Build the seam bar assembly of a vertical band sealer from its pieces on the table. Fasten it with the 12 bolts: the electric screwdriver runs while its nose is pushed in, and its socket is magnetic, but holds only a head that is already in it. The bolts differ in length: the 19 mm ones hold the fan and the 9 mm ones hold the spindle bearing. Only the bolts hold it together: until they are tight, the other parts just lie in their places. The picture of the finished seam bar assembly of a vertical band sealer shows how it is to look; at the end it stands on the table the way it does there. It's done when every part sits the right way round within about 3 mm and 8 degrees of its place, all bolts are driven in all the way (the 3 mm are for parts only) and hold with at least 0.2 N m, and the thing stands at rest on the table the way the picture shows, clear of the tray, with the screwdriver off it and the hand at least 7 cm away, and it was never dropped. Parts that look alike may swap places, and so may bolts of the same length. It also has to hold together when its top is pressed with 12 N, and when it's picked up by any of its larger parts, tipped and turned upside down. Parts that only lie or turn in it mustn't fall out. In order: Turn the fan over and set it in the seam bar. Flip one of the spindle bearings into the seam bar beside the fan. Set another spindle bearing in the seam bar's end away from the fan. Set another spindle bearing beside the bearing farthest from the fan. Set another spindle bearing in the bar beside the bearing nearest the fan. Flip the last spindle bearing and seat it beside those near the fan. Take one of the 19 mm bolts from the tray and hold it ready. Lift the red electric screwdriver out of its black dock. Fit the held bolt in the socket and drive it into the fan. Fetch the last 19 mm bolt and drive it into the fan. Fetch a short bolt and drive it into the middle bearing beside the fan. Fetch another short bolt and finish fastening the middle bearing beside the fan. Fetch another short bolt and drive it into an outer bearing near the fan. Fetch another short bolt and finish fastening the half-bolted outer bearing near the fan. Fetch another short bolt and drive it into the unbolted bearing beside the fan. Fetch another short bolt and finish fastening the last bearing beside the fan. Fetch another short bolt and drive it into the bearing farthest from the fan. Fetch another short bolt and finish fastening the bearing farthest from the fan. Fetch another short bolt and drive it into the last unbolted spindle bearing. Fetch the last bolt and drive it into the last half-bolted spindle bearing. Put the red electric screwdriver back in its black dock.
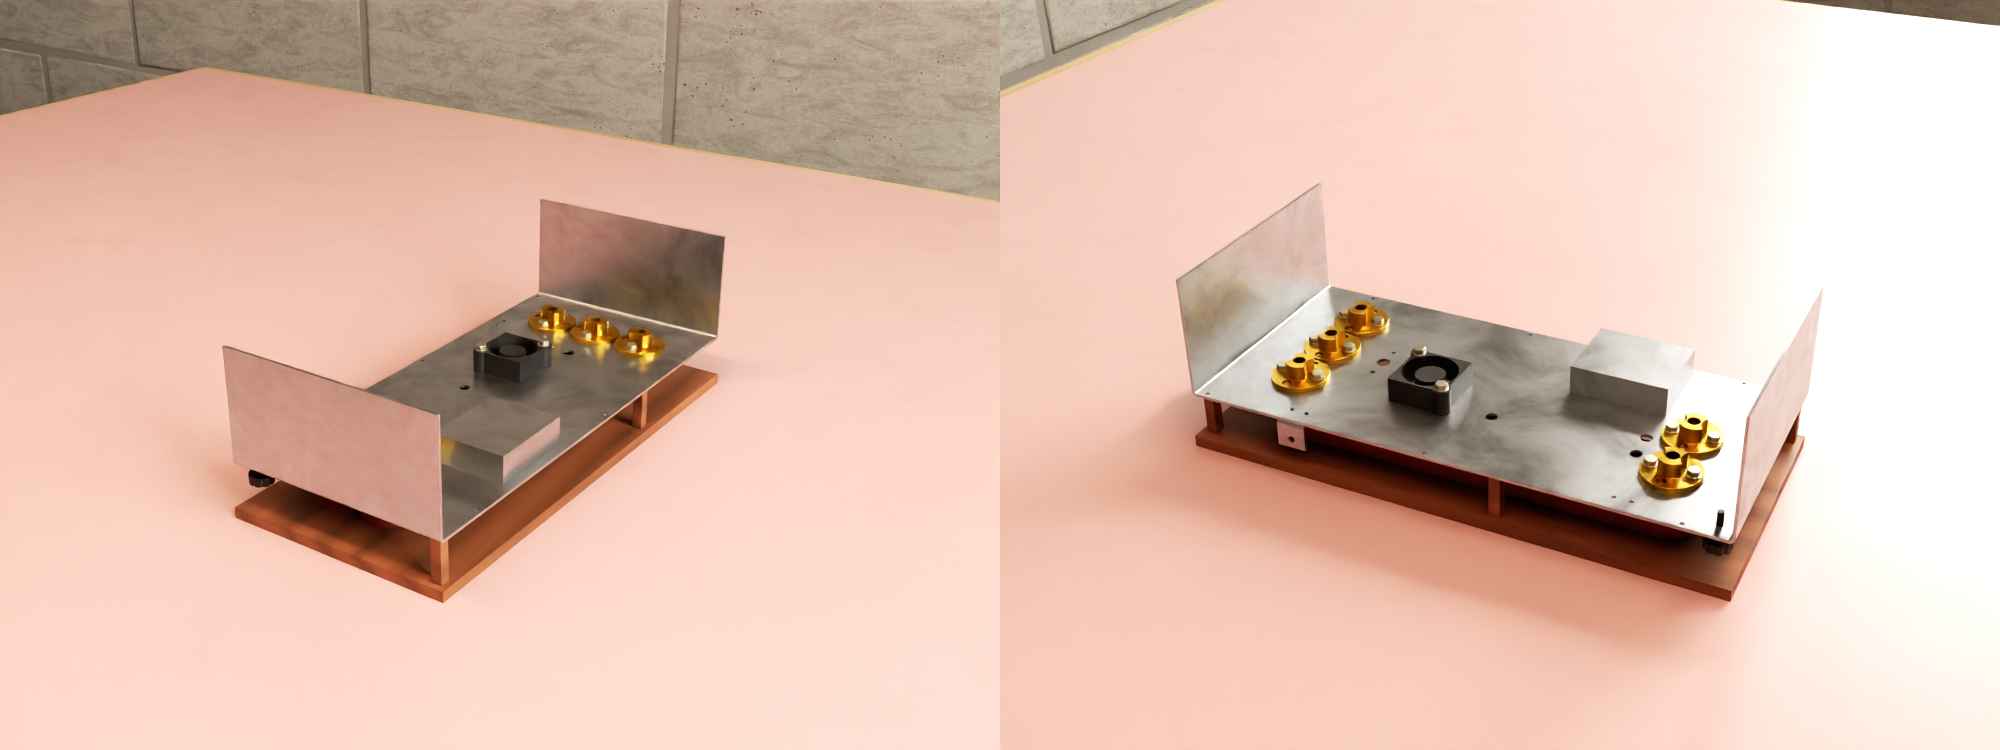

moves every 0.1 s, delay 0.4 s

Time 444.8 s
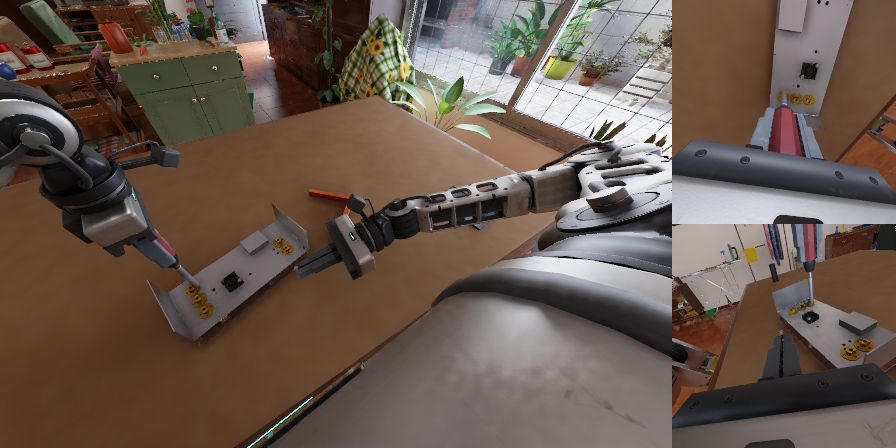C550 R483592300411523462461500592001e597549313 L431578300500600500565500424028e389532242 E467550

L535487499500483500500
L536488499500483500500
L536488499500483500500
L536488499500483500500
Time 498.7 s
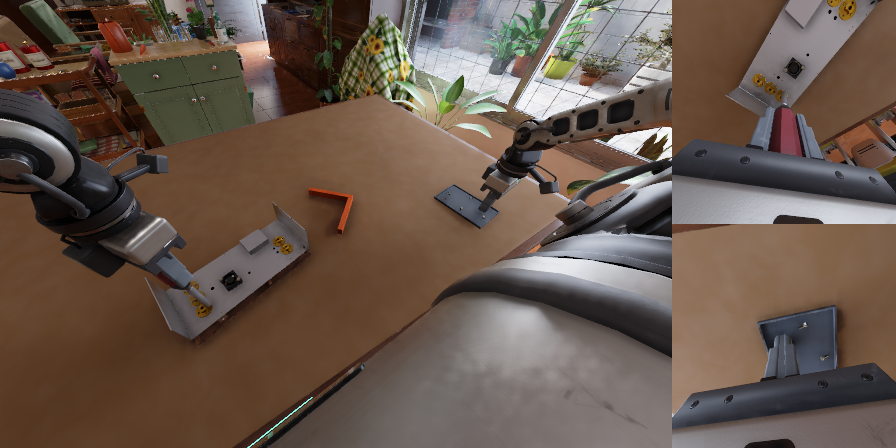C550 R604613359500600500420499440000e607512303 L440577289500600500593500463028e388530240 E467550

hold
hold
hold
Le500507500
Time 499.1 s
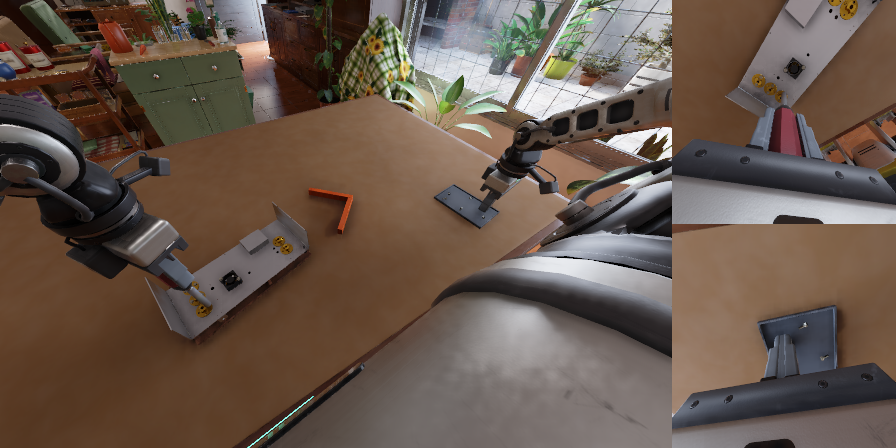C550 R604613359499600500420499440000e607512303 L440578290500600500593500463028e388531241 E467550

L500505500
L500506500
hold
hold
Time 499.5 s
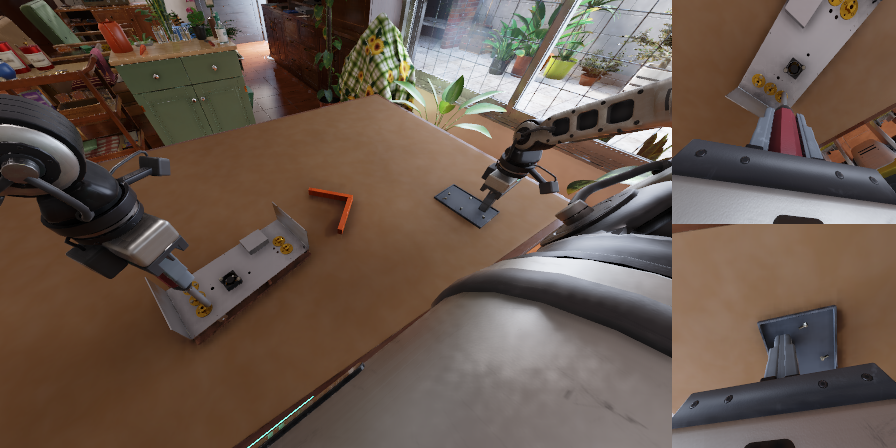C550 R604613359499600500420499440000e607512303 L440578290500600500593500463028e388531241 E467550

L500506500
L500507500
hold
L500507500
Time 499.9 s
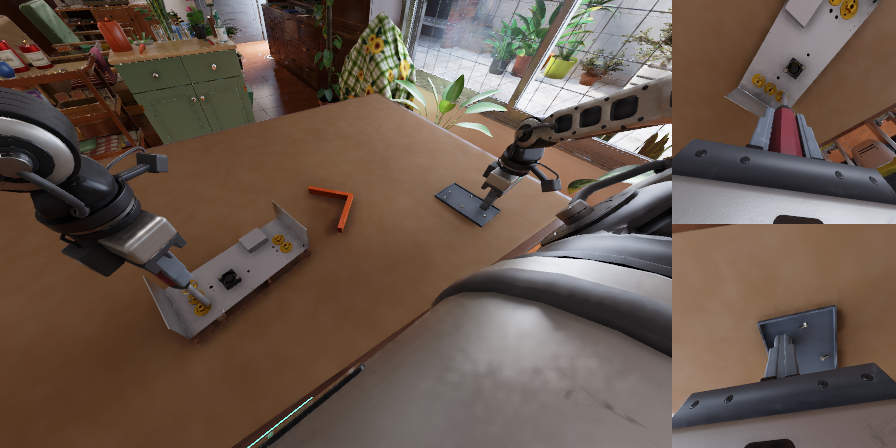C550 R606614356499600500420499440000e609515300 L443580287500600500593500463028e390534238 E467550

hold
L500508500
hold
L500507500
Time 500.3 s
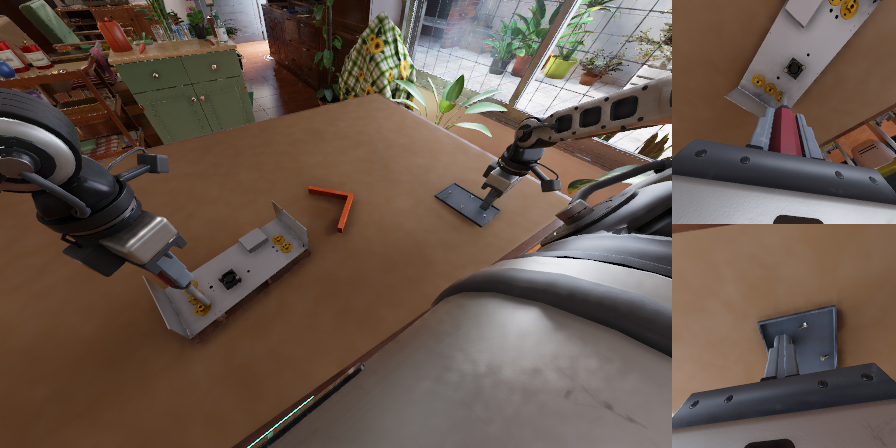C550 R606615356499600500420499440000e609515300 L443580287500600500593500463028e390534238 E467550

hold
hold
hold
hold
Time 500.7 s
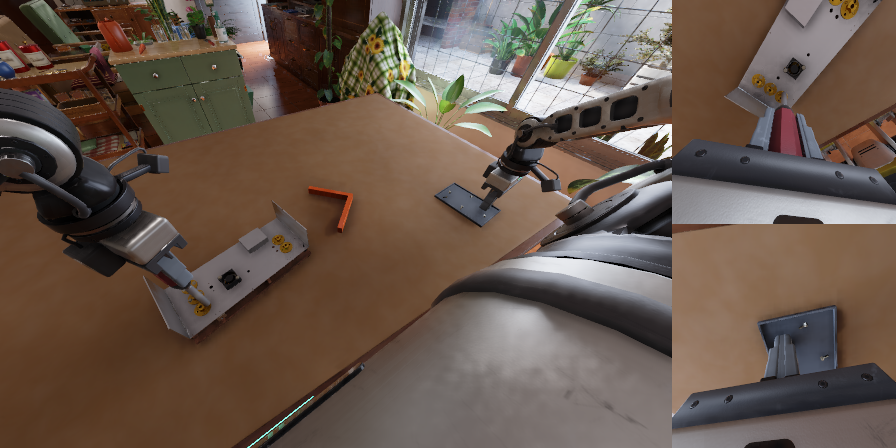C550 R606615356499600500420499440000e609515300 L443580287500600500593500463028e390534238 E467550

hold
L500507500
hold
hold
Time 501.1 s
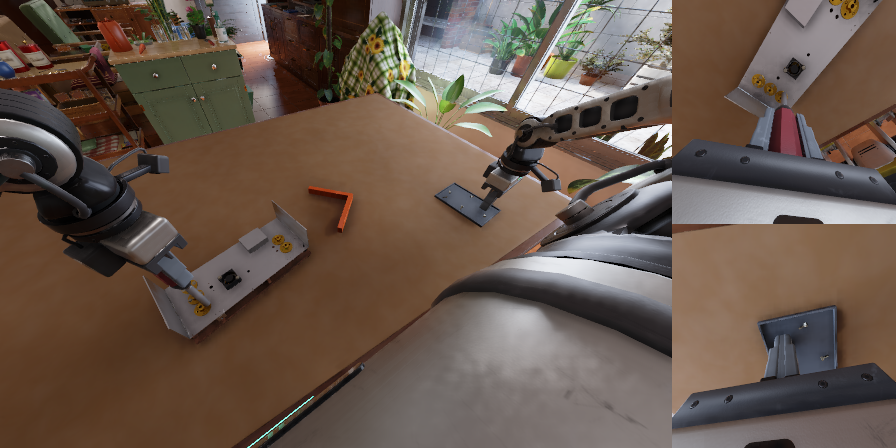C550 R606614356499600500420499440000e609515300 L443580287500600500593500463028e390534238 E467550

hold
hold
hold
hold
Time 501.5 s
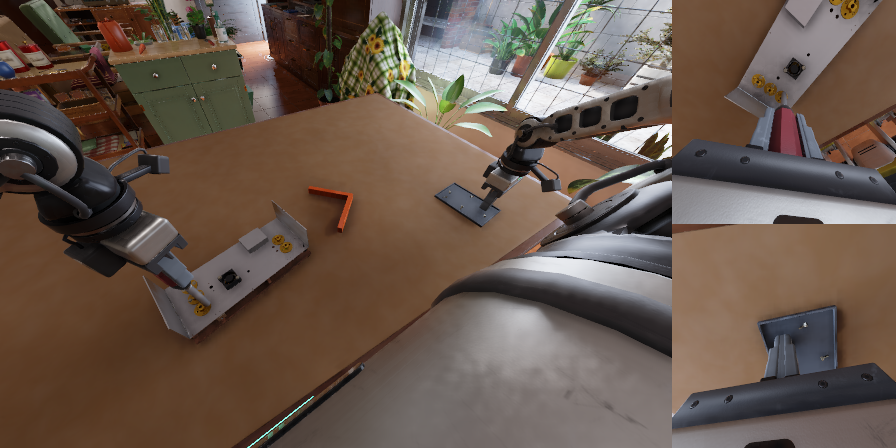C550 R606615356499600500420499440000e609515300 L443580287500600500593500463028e390534238 E467550

L500507500
hold
hold
hold
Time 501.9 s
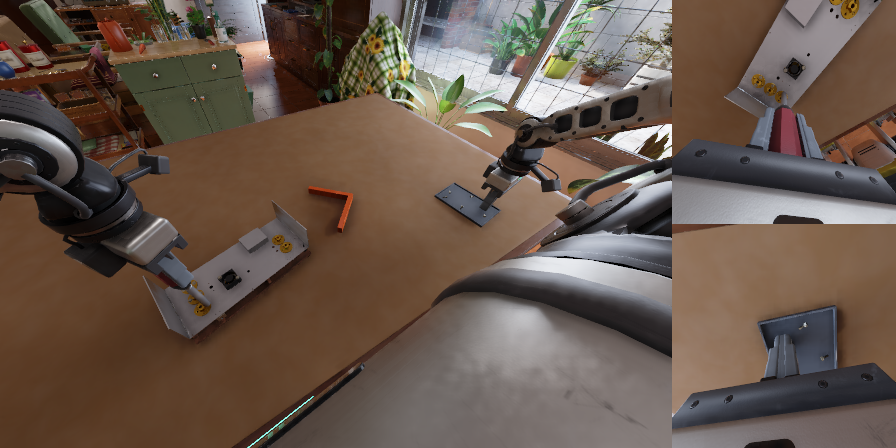C550 R606614356499600500420499440000e609515300 L443580287500600500593500463028e390534238 E467550

hold
hold
hold
hold
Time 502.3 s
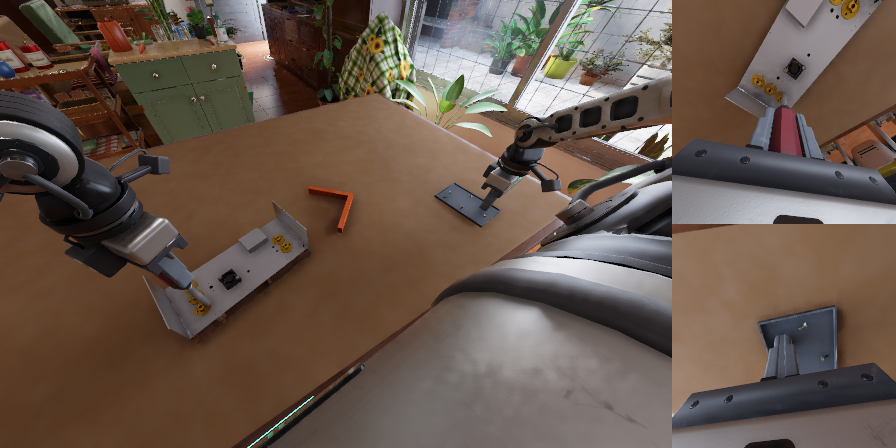C550 R606615356499600500420499440000e609515300 L443580287500600500593500464028e390534238 E467550

hold
hold
hold
hold
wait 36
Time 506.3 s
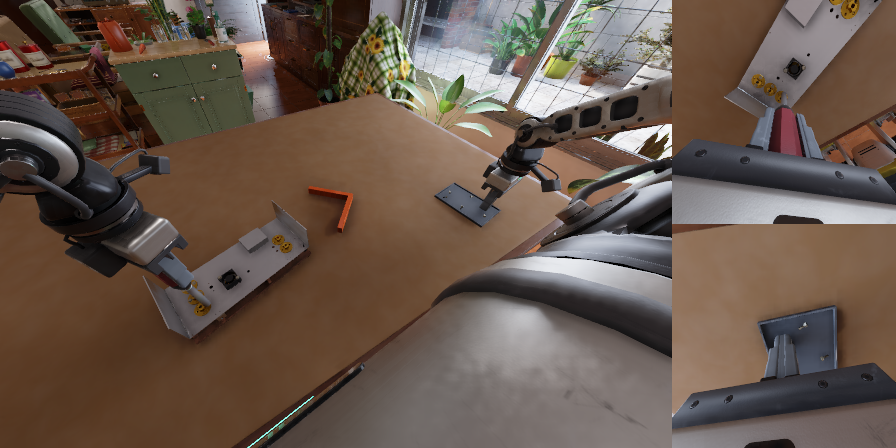C550 R606615356499600500420499440000e609515300 L443580287500600500593500463028e390534238 E467550

hold
hold
hold
hold
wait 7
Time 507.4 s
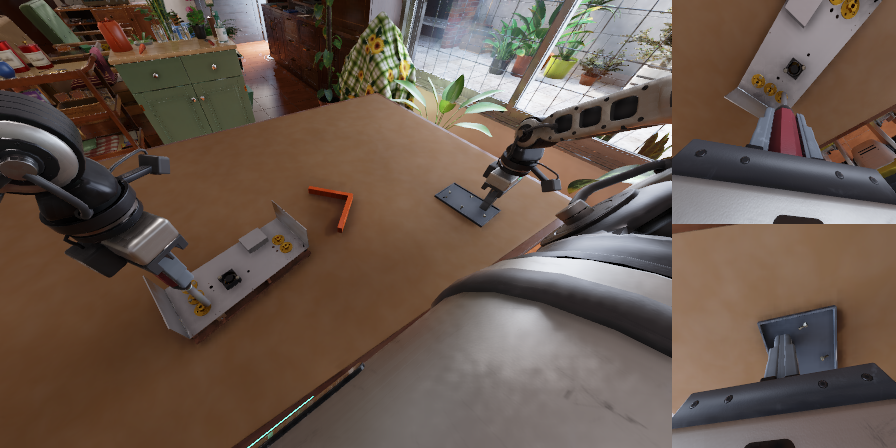C550 R606615356499600500420499440000e609515300 L443580287500600500593500463028e390534238 E467550

hold
hold
L500507500
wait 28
L500506500
L500501500
L501497500
L501498500
hold
hold
hold
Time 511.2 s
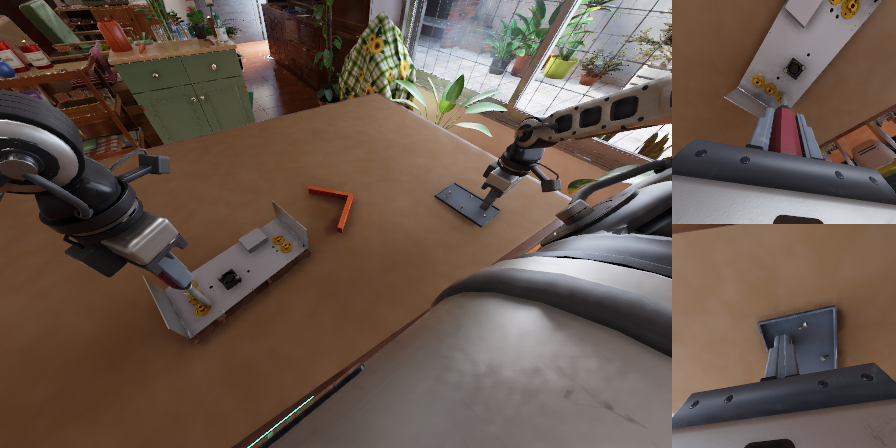C550 R606614356500600500420499440000e609515300 L443580287500600500593500463028e390534238 E467550

hold
hold
L500502500500500499500
L500505500
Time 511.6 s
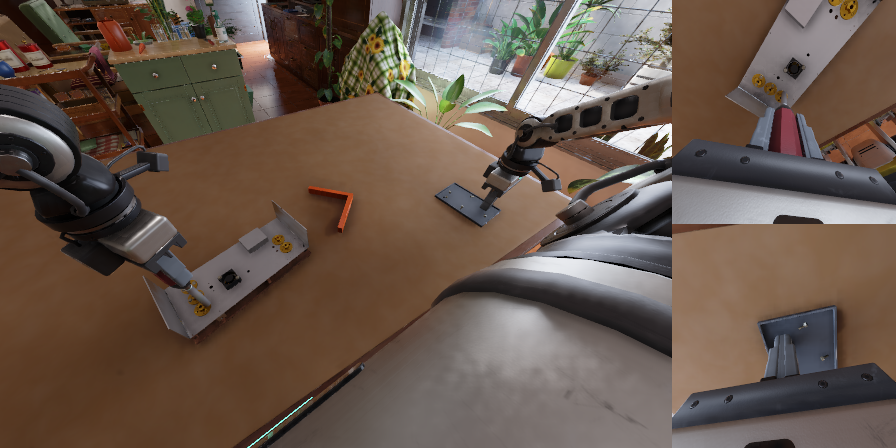C550 R606614356500600499420499440000e609514300 L443579287500600500593500463028e391534238 E467550

L501507500
L501506500
L501505500
L500506500
hold
L500506500
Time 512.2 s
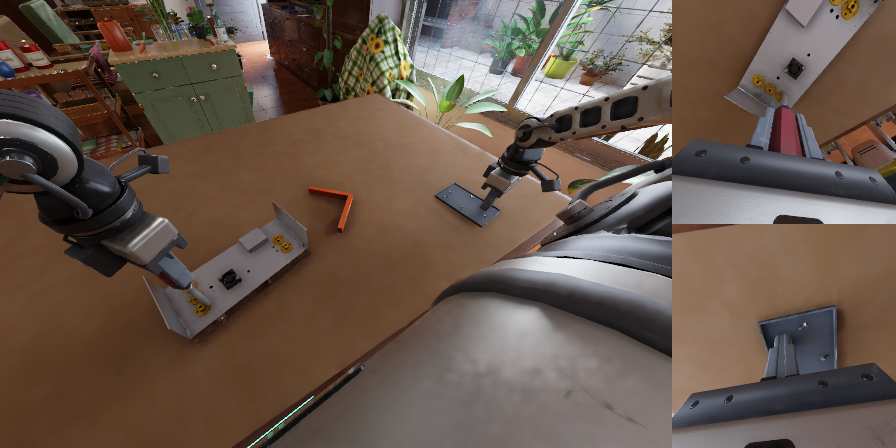C550 R606615356500600500420499440000e609515300 L443580287500600500593500464028e391534238 E467550

L501507500
hold
hold
L500506500
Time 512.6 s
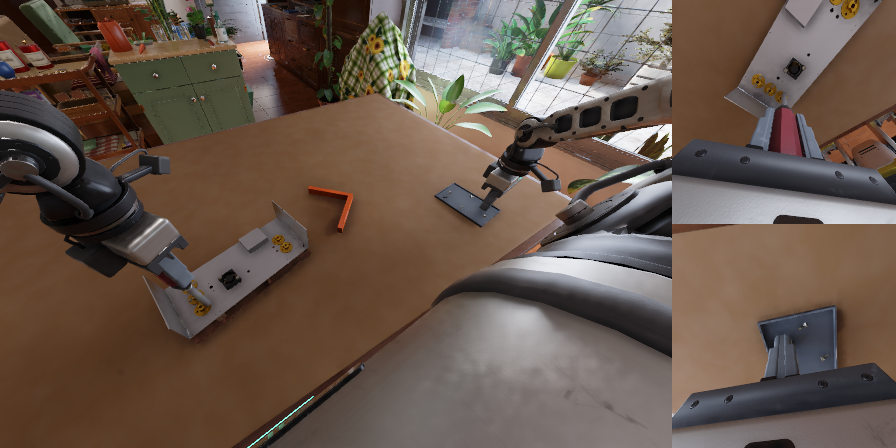C550 R606615356500600500420499440000e609515300 L443580287500600500593500463028e390534238 E467550

hold
hold
L501507500
hold
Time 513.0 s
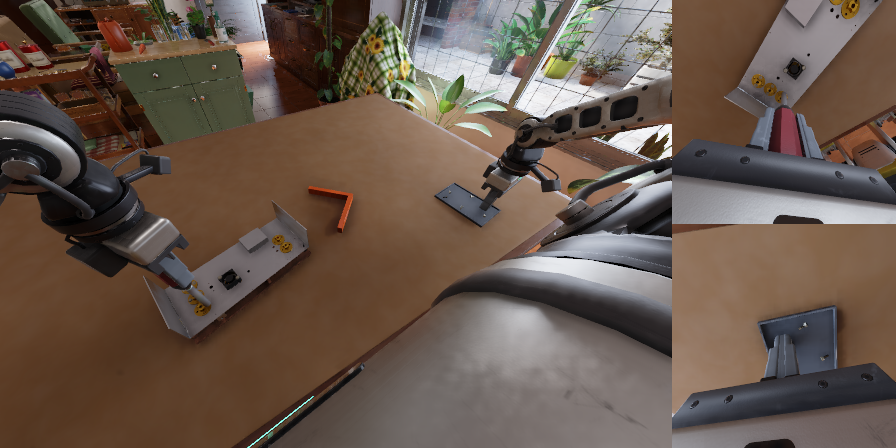C550 R606615356500600500420499440000e609515300 L443580287500600500593500463028e391534239 E467550

hold
hold
hold
hold
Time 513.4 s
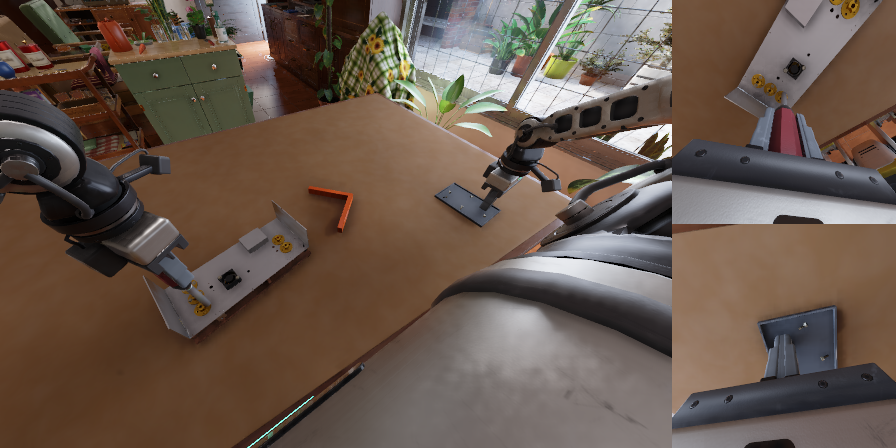C550 R606615356500600500420499440000e609515300 L443580287500600500593500463028e391534238 E467550

hold
Le500515499
L500505500
L500500500
L500495500
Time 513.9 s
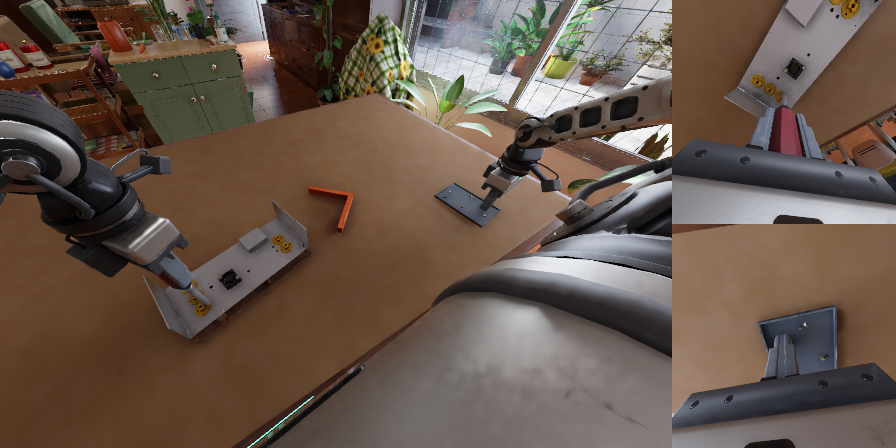C550 R606615356500600500420499440000e609515300 L443580287500600500593500463028e391534239 E467550

L501491500
L501488500
L501485500
L500488500
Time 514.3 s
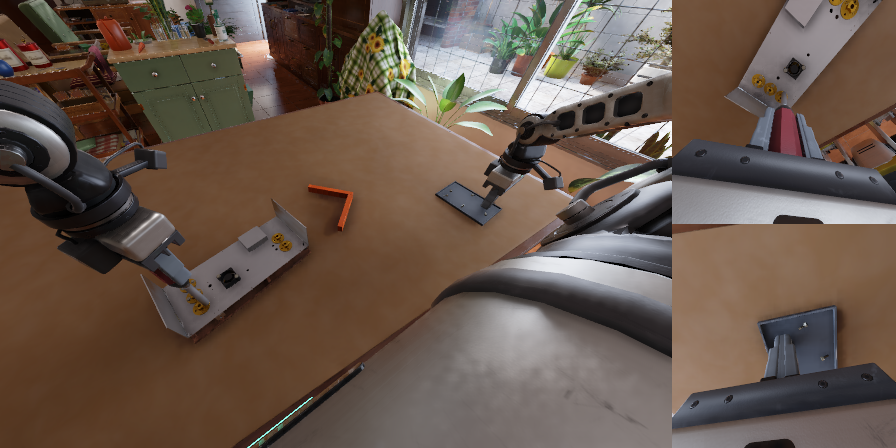C550 R606613356500600499420499440000e609514299 L443578287500600500593500463028e391536239 E467550

L500491500
L500494501
L500497501
hold
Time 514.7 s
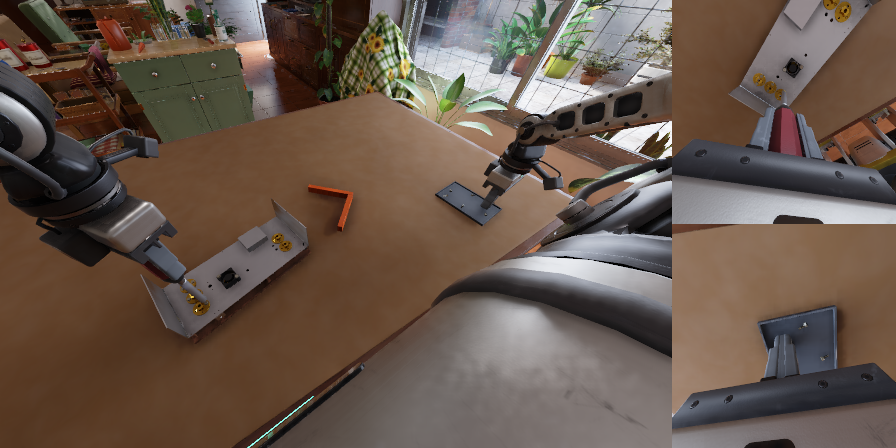C550 R606613356500600499420499440000e609514299 L443574287501600500593499463028e391534239 E467550

L500499500
hold
Le500504500
hold
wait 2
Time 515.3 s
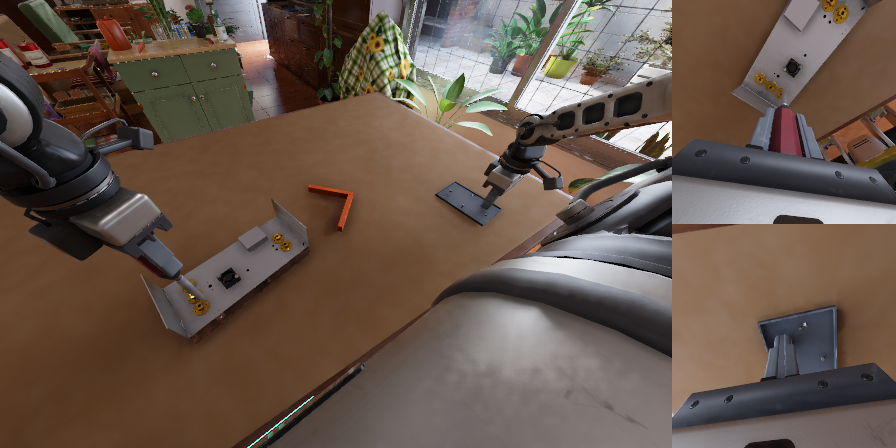C550 R606613356500600499420499440000e609514299 L443572287501600500593499463028e391532239 E467550

hold
hold
hold
hold
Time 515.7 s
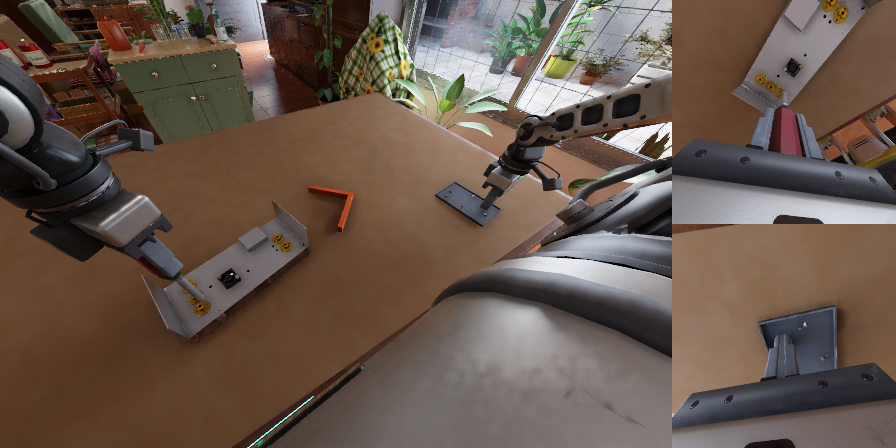C550 R606614356500600499420499440000e609514300 L443572287501600500593499463028e391534239 E467550

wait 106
R500500500
R500497500
R500493500500498500514
R500489500500493500508
R500487500500485500500
R501487500500476500500
R501490500500467500500
R500494499500460500500
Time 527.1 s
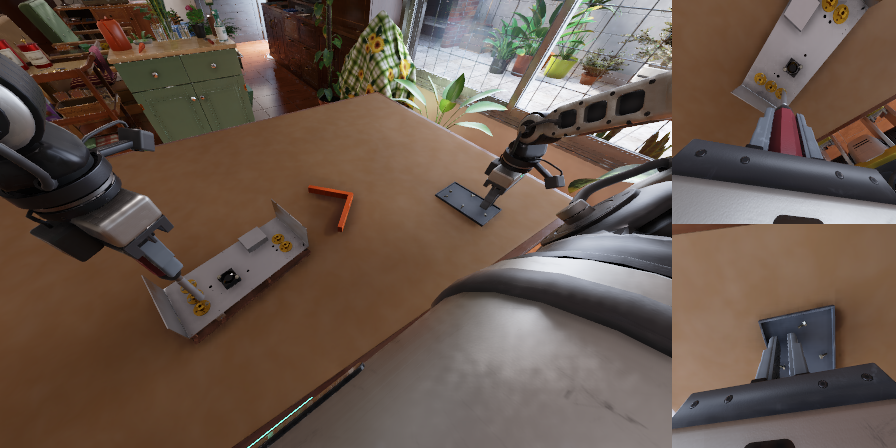C550 R606612356500600499421499439012e609513299 L443572287501600500593499463028e391534239 E467550

R499498499500456500500
R499499499500454500500
R500499498500454500500
R500499498500454500500
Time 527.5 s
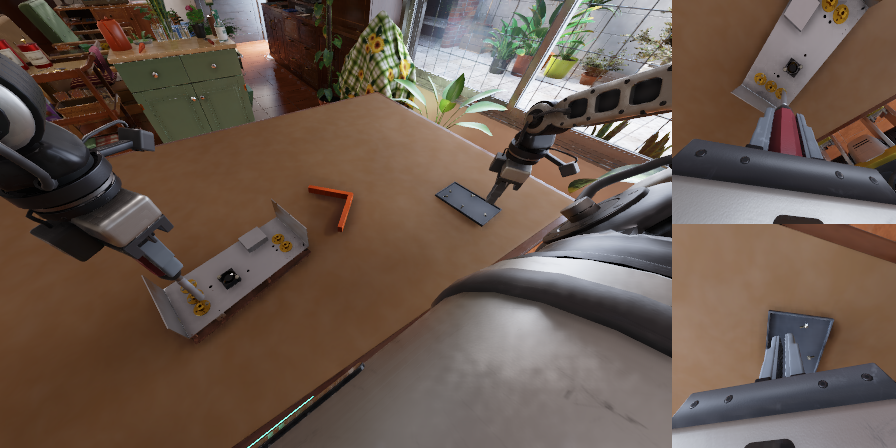C550 R606607356500600499453499412006e609510297 L443572287501600500593499463028e391534239 E467550

R499499498500454500500e504504495
R499499499500454500500
R500499499500454500500
R500499498500454500500
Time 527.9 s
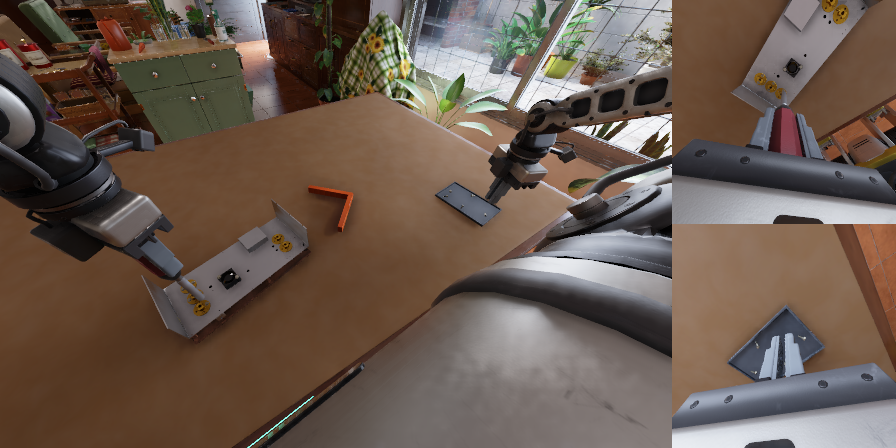C550 R606606355500600499519499402006e610511296 L443572287501600500593499463028e391534239 E467550

R499499498501454500500
R499500498501454500500
R499500497500454500500
R500500498500454500500
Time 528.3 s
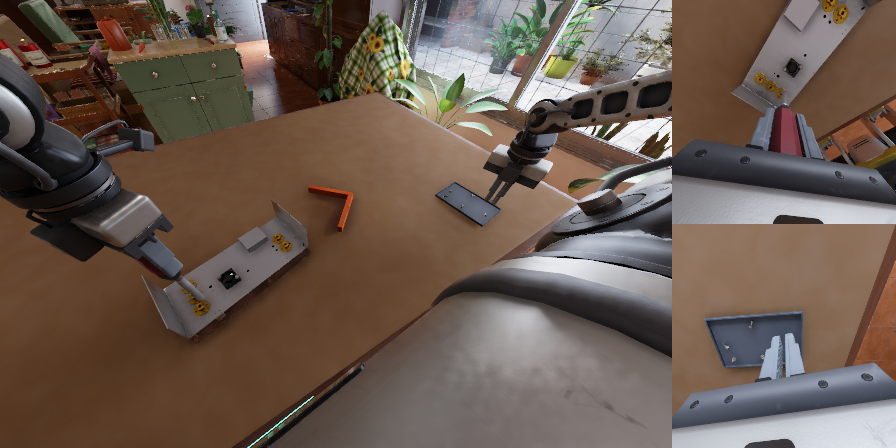C550 R606606354500600499577500436006e612512294 L443572287501600500593499463028e391534239 E467550

R500499498500454500500
R499499498500454500500
R499500498500454500500e503505496
R499501499500454500500
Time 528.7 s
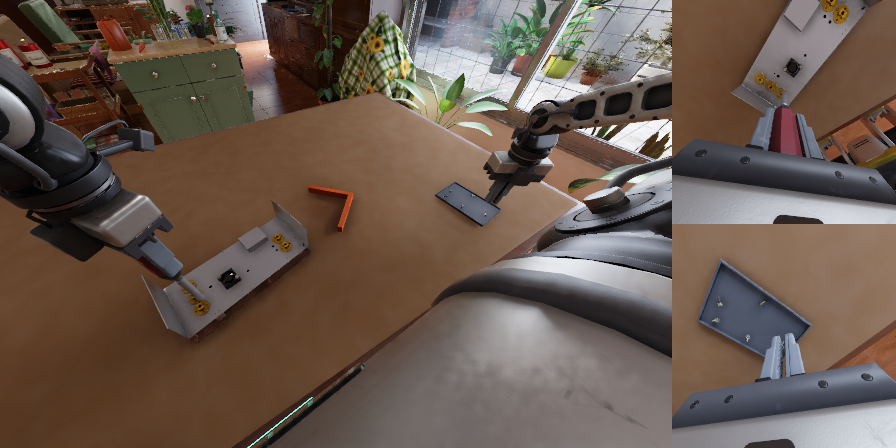C550 R605606353500600500600500500006e612512293 L443572287501600500593499463028e391534239 E467550

R499501499500454500500
R499500498500453500500
R499500498500453500500
R500501498500454500500
